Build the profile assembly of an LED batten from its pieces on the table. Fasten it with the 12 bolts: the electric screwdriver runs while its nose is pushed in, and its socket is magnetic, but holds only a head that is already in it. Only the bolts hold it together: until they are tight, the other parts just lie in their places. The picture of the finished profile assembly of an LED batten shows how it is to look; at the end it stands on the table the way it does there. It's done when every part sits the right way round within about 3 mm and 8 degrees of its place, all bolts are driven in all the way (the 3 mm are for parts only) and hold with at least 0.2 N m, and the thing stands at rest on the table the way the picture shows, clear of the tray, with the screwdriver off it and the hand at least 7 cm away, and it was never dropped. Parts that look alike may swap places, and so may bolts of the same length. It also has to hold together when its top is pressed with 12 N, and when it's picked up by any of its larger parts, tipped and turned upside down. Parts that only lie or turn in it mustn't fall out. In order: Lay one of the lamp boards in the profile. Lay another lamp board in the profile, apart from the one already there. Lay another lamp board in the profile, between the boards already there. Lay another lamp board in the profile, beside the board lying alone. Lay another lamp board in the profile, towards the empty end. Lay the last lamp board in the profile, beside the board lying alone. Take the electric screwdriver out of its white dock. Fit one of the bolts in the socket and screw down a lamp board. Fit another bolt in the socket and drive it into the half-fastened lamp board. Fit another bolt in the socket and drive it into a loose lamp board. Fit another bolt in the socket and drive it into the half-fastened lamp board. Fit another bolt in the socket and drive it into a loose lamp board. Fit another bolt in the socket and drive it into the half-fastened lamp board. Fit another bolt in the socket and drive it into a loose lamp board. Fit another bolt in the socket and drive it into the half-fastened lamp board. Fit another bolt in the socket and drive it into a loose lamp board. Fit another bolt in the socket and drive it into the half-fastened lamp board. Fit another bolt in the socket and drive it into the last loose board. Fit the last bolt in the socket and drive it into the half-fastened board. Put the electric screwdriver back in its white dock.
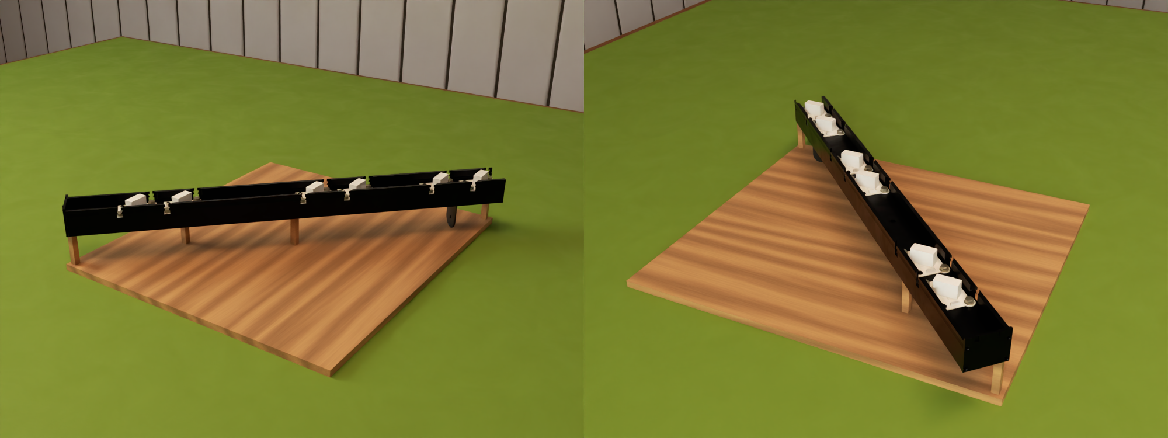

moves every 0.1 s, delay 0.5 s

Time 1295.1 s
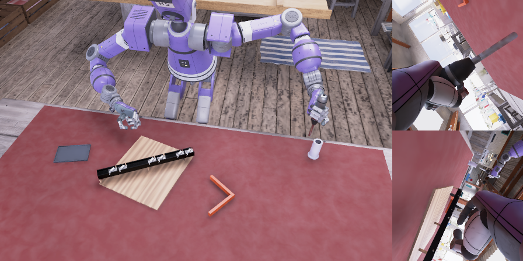C544 R426748506505525403600500506003t517534606i518560607m507543574r490540566e373721618 L631707474556510418583494556000t535437603i520464570m505465569r491468563e608662589

Li502492487
Lm500492489
hold
hold
hold
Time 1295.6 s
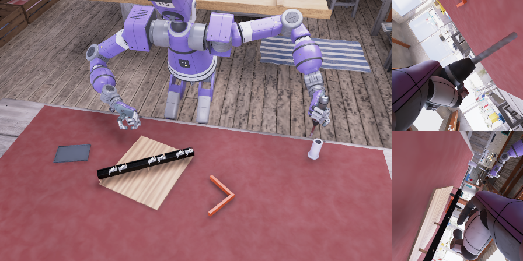C544 R426748506505525403600500505003t517534606i518560607m507543574r490540566e373721618 L632708474556510418583494556000t535437603i520464570m505465569r491468563e608663588

hold
Lr498489491
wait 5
Lm501492489r499489490
hold
L500499500
L503500500r500488491
L507501499
L515501497500500501500
L522502495i501492486m500492488
L520509496501500501500
L512519497
L506525499m499492489
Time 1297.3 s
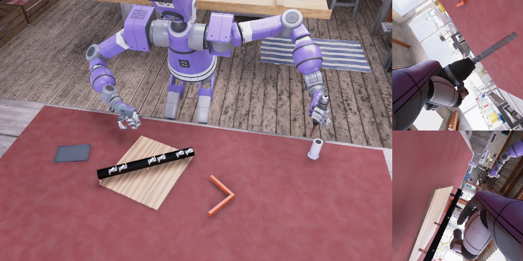C544 R426748506505525403600500506003t517534606i518560607m507543574r490540566e373721618 L632708474556510418583494556000t535437603i520464570m506465569r491468563e608663588

L502527500r499489490
L500529500
L499528500
L499523500
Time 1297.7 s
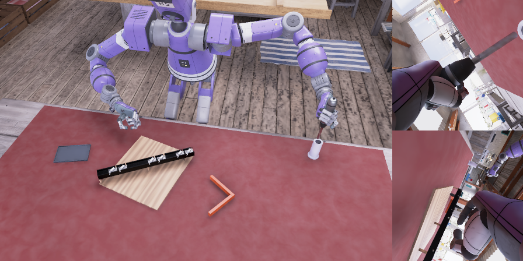C544 R426748506505525403600500506003t517534606i518560607m507543574r490540566e373721618 L640710472556510417583495555000t535437603i520464570m506465569r491468563e608664582

L499514500
L499507501
hold
hold
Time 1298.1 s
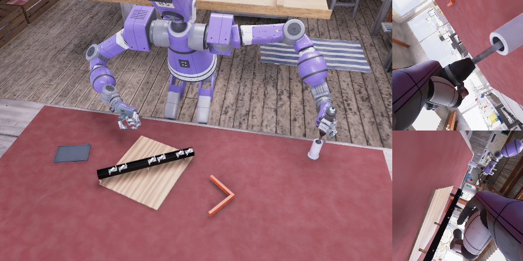C544 R426748506505525403600500506003t517534606i518560607m507543574r490540566e373721618 L642722471556510417583495555000t535437603i520464570m505465569r491468563e609669577

L500499500r498489491
hold
L500501500
L500503500
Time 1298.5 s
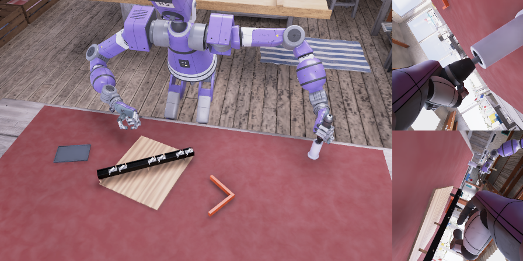C544 R426748506505525403600500506003t517534606i518560607m507543574r490540566e373721618 L642730471556510418583495556000t535437603i520464570m505465569r491468563e609673573

L500504500m500492489
L500504501
L500505501r500489490
L500504500
L500499500
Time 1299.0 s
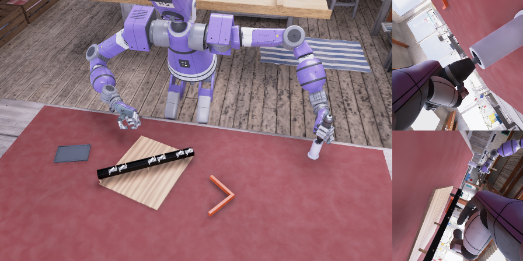C544 R426748506505525403600500506003t517534606i518560607m507543574r490540566e373721618 L642730471556510418583495556000t535437603i520464570m505465569r490468563e609673573

Lm501492489
hold
hold
Lr499488491
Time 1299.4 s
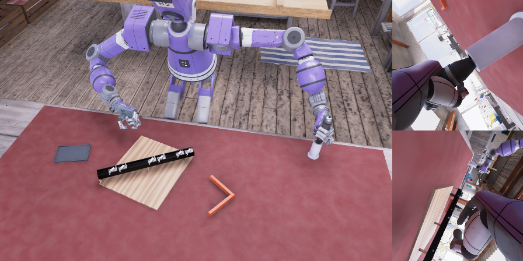C544 R426748507505525403600500506003t517534606i518560607m507543574r490540566e373721618 L642732471556510418583495556000t535437603i520464570m505465569r491468563e609674572

hold
hold
Lm500492489
L499500500
L499500499
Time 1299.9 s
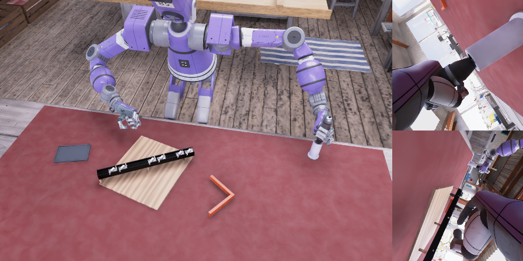C544 R426748506505525403600500505003t517534606i518560607m507543574r490540566e373721618 L642732471556510418583495556000t535437603i520464570m506465569r491468563e609674572

L500501499
hold
L501501501m499492489
hold
L501500502500500500500
L500500502
L499500501
L498500500
hold
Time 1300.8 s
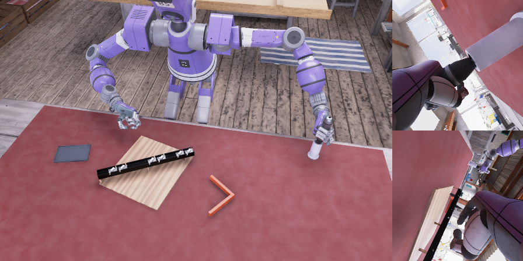C544 R426748507505525403600500506003t517534606i518560607m507543574r490540566e373721618 L642732471556511418583495555000t535437603i520464570m506465569r491468563e609674572

L498500499
L499500499i502492487
L500500500m500492489
hold
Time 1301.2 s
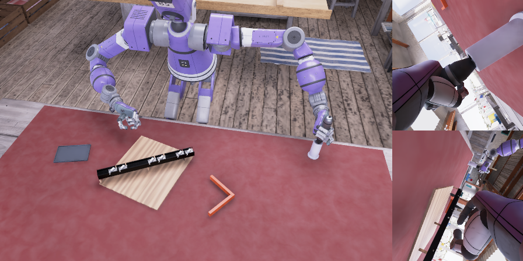C544 R426748506505525403600500505003t517534606i518560607m507543574r490540566e373721618 L642732472556510418583495556000t535437603i520464570m505465569r491468563e609674572

hold
hold
hold
Lm501492488e497490486
hold
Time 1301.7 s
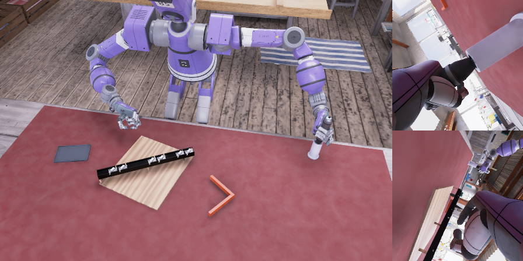C544 R426748507505525403600500505003t517534606i518560607m507543574r490540566e373721618 L641732471556511418583495555000t535437603i520464570m505465569r491468563e609674572

hold
L500499499i501492487r498489490
L501501500
L501503500
L500503499m500492489
L500499500r499489490
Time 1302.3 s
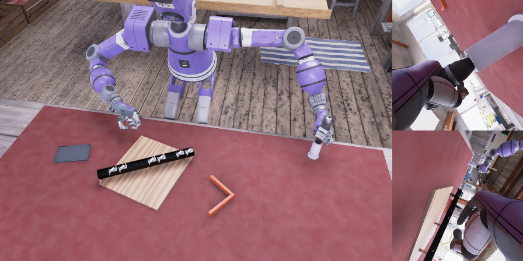C544 R426748507505525403600500506003t517534606i518560607m507543574r490540566e373721618 L642732472556511418583495555000t535437603i520464570m506465569r491468563e608672569

hold
hold
hold
Lm499492489
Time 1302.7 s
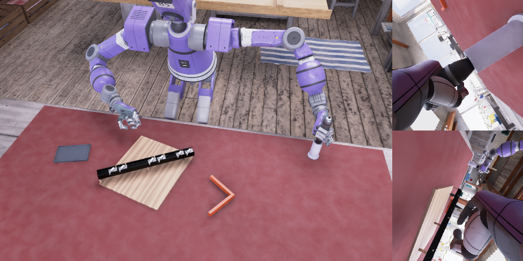C544 R426748507505525403600500506003t517534606i518560607m507543574r490540566e373721618 L642733472556510417583495555000t535437603i520464570m506465569r490468563e608672568

Lr500488490
hold
L500499499
L500500498
L500500496
L501501497
L503501498
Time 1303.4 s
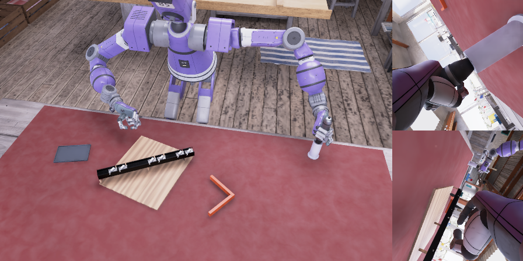C544 R426748507505525403600500506003t517534606i518560607m507543574r490540566e373721618 L642733472556510418583495555000t535437603i520464570m505465569r491468563e608672568

L503501499m500492489
L503501501
L502500501
L500500502
L499501501
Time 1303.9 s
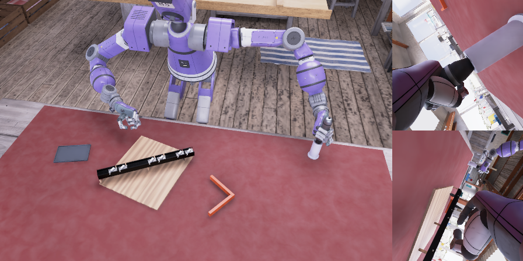C544 R426748507505525403600500506003t517534606i518560607m507543574r490540566e373721618 L642733471555511417583495555000t535437603i520464570m505465569r491468563e608672568

L498500499
L498499498r499488491
L498500497
L500501498
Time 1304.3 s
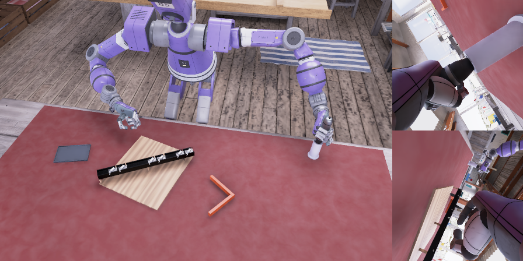C544 R426748507505525403600500505003t517534606i518560607m507543574r490540566e373721618 L642733472556511418583495555000t535437603i520464570m505465569r491468563e608672568

L502501499
hold
Lm501491489
hold
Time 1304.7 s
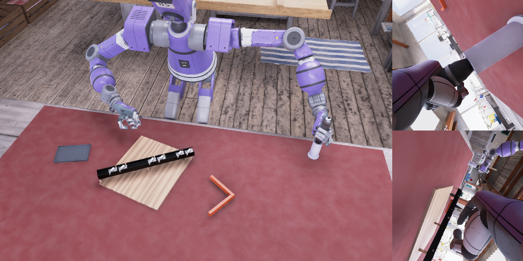C544 R426748507505525403600500506003t517534606i518560607m507543574r490540566e373721618 L641733472556510418583495556000t535437603i520464570m505465569r491468563e608672568

hold
Le498496490
Lr498489490
L501501499m500492489
L501501499
L501502499
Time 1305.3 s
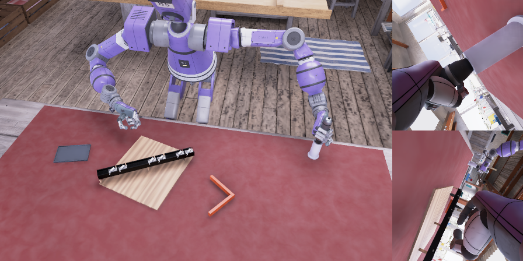C544 R426748507505525403600500506003t517534606i518560607m507543574r490540566e373721618 L641733472555511417583495555000t535437603i520464570m506465569r491468564e608672568

L502503499r499489490
hold
L500500500501500500500m500492489
L501500499500500500500
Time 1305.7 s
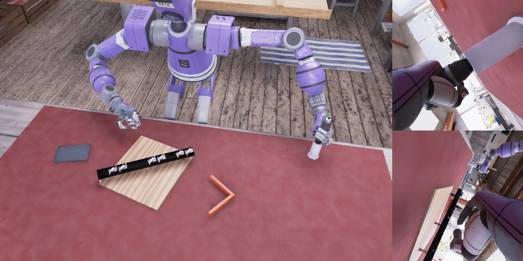C544 R426748507505525403600500505003t517534606i518560607m507543574r490540566e373721618 L641733472555511417583495555000t535437603i520464570m506465569r490468563e607671566

hold
Lr500489490
hold
Lm499492489
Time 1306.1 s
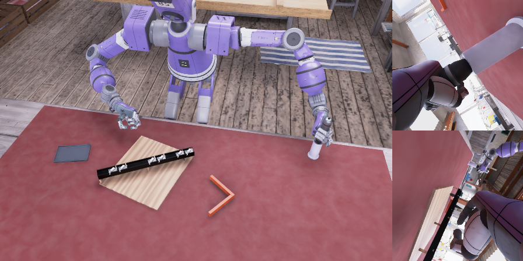C544 R426748507505525403600500505003t517534606i518560607m507543574r490540566e373721618 L641734472555512418583495555000t535437603i520464570m506465569r490468563e607671566

hold
L501500499499500499500i501496496m500497497r499495496
Lt499501502i500499502m500498499
Lt499517514i500499525m500499510r500499501
Lt495541522i502475549m499478540r499492530
Lt482564517i503444551m499452552r497464553
Lt485549508i502437527m499435539r496432550
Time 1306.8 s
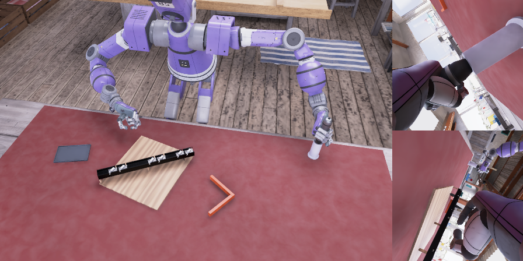C544 R426748507505525403600500506003t517534606i518560607m507543574r490540566e373721618 L641734472555511417583495555000t535437603i520464570m505465569r491468563e607671566

Lt488535498i499461504m499451514r498439525
Lt493516496i499483496m500480501r500466503
Li499491497m500490499r501485498
Li500494498r500491498
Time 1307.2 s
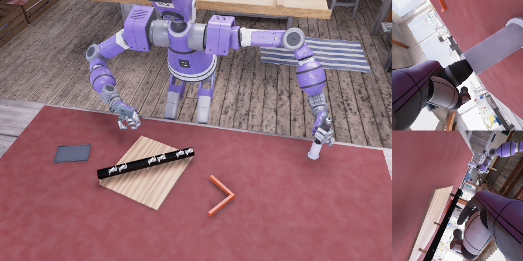C544 R426748507505525403600500506003t517534606i518560607m507543574r490540566e373721618 L641734472555511417583495555000t535455617i520462599m505463587r491469573e607671566

L501501500r500494499
L499501504
L496501511
L491500520
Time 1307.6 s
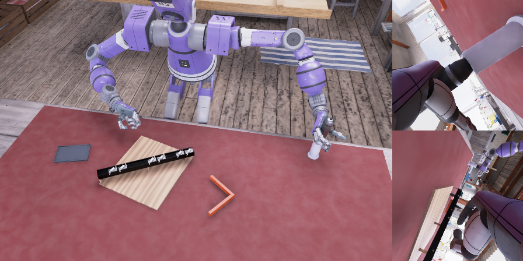C544 R426748507505525403600500505003t517534606i518560607m507543574r490540566e373721618 L641733472555510417583495555094t518509624i521400626m504399626r487402623e607671566

L488499526
L486500529
L484501531
L484501531
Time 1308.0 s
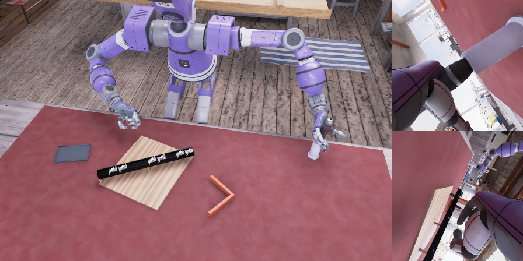C544 R426748507505525403600500505003t517534606i518560607m507543574r490540566e373721618 L641733472555510417583495555096t515512623i521395625m504394625r488393622e607670566

L485501530
L485500528
L486500524
L490501518
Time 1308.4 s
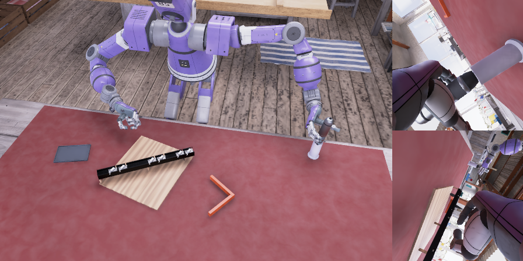C544 R426748507505525403600500506003t517534606i518560607m507543574r490540566e373721618 L636733483555510417583495555096t515512623i521395625m504394625r488393622e607663569

L495501511
hold
L500500501
hold
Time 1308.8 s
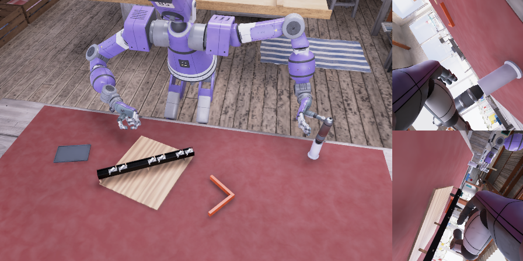C544 R426748507505525403600500506003t517534606i518560607m507543574r490540566e373721618 L629733496555510417583495555096t515512623i521395625m504394625r488393622e606657571

hold
hold
R500495500
R500484500
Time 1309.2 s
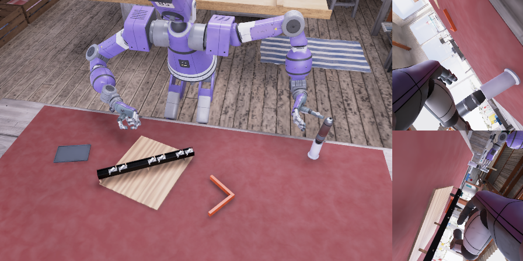C544 R426748507505525403600500506003t517534606i518560607m507543574r490540566e373721618 L626734502555510417583495555096t515512623i521395625m504394625r488393622e605655572

R500477500
R501475501
R501481501
R500491500
hold
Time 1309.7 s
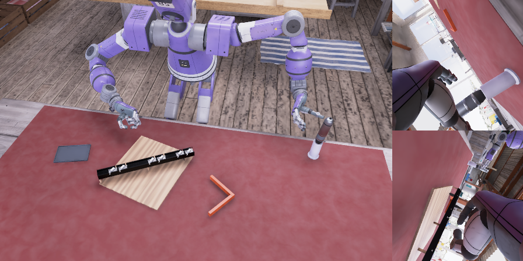C544 R426747507505525403600500506003t517534606i518560607m507543574r490540566e372720618 L627734502555510417583495555096t515512623i521395625m504394625r488393622e605655572

hold
R500500500
hold
hold
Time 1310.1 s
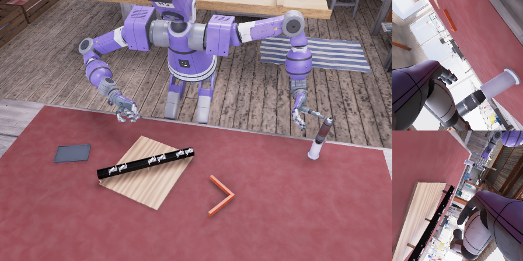C544 R426737507505526403600500505003t517534606i518560607m507543574r490540566e367711616 L627734502555510417583495555096t515512623i521395625m504394625r488393622e605655572

hold
hold
hold
hold
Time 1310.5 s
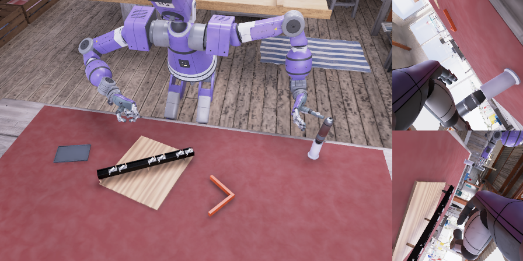C544 R426737507505525403600500505003t517534606i518560607m507543574r490540566e367711616 L627734502555510417583495555096t515512623i521395625m504394625r488393622e605655572

hold
hold
hold
hold
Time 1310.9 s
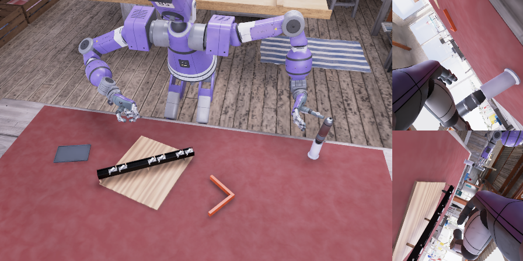C544 R426737507505525403600500506003t517534606i518560607m507543574r490540566e367711616 L627734502555510417583495555096t515512623i521395625m504394625r488393622e605655572

hold
hold
hold
hold
